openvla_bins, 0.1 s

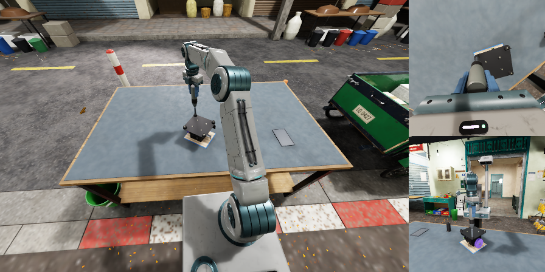R -61 -251 800, 0 62 78, 74 53 -42, 36. Base. Camera 758, 0 -62 -78

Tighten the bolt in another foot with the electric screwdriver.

128 129 129 128 128 128 60 128 128 128
